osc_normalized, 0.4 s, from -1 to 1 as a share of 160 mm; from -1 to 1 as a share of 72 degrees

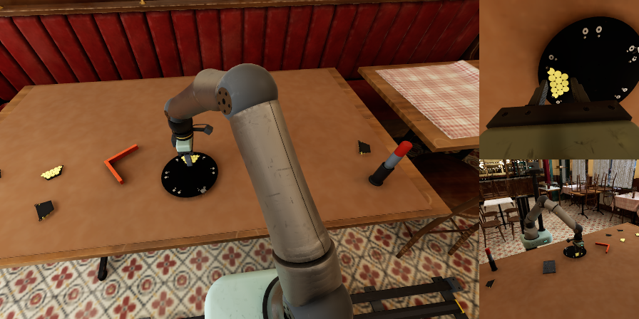R 559 268 23, 0 1 -100, -100 2 0, 46. Base. Camera 9 141 652, 63 -7 -77, -12 -99 0

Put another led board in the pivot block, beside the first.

[0.006, 0.005, 0.086, 0.000, 0.000, 0.000, 0.05, 0.000, 0.000, 0.000]
